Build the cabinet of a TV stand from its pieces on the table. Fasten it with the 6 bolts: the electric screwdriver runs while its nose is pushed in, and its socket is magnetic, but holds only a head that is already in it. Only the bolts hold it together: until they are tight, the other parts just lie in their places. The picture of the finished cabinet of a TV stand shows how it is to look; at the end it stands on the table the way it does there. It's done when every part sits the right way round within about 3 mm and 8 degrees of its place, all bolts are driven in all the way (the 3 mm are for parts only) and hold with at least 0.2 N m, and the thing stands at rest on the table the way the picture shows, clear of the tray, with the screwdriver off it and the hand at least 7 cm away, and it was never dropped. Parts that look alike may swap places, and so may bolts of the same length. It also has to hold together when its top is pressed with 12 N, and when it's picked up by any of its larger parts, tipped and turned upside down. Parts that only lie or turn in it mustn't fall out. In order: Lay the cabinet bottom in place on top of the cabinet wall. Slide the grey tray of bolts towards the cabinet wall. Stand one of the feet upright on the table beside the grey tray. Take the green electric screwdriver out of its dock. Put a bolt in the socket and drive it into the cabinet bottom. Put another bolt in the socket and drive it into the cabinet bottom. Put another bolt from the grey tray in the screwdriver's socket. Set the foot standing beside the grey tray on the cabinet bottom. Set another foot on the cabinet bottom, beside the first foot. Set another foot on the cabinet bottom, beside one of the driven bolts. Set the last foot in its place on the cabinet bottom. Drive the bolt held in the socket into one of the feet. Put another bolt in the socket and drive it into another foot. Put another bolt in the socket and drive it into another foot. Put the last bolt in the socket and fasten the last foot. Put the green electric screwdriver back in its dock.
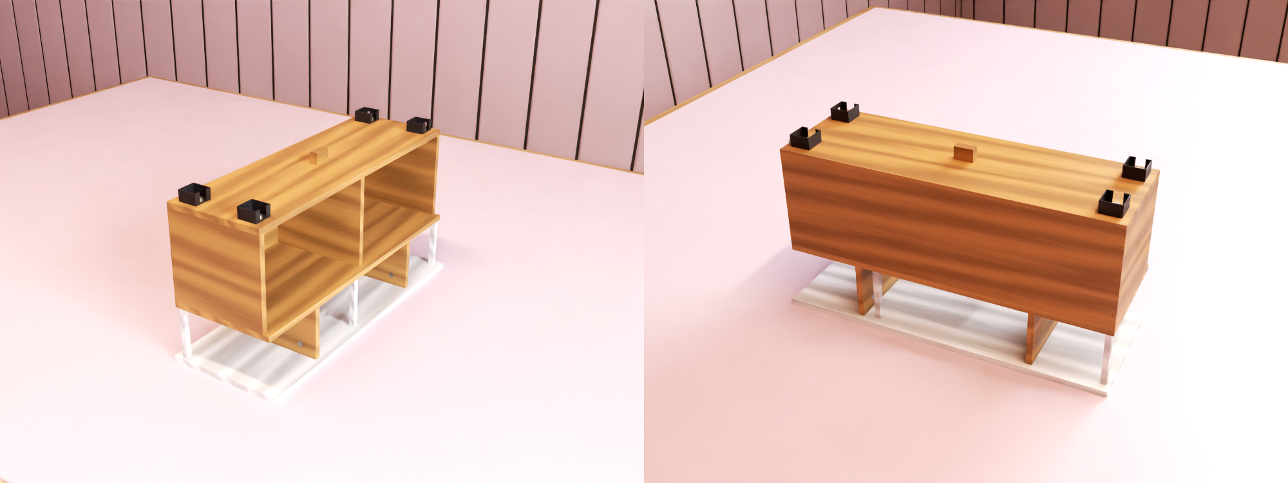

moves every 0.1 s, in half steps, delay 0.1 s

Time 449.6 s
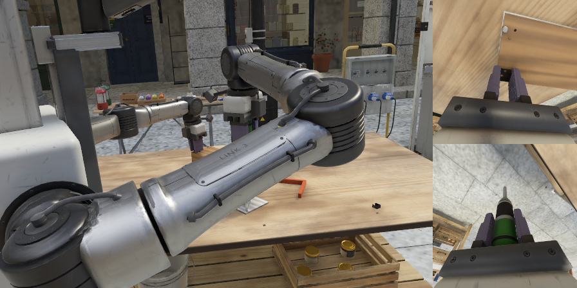C518 R513562448500600500554500584033e537532372 L472614592505600504565500424019e419564525

hold
hold
hold
L501496501
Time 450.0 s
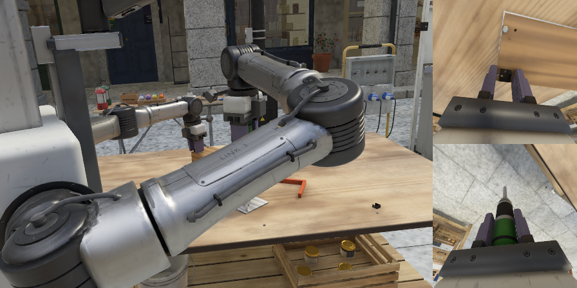C518 R512562448500600500554500584033e537532372 L472614592505600504565500424030e419564525

L503486500
L501476499
L500472500
L499474501
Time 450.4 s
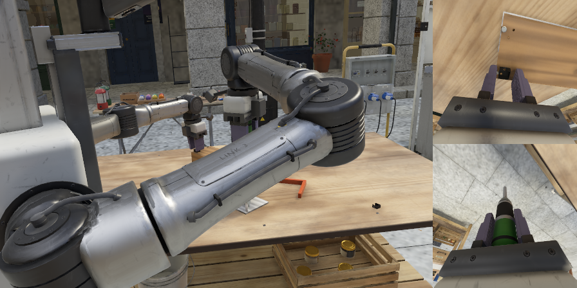C518 R513562448500600500554500584033e537532372 L473612592505600504565500424030e419563525

L500484500
hold
hold
hold
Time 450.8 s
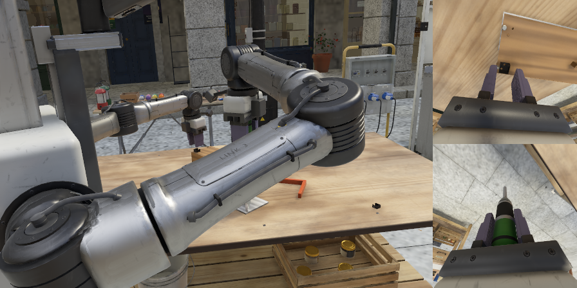C518 R513562448500600500554500584033e537532372 L473608592505600504565500424030e419562525

hold
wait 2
B501502496
B502505489
B504509481
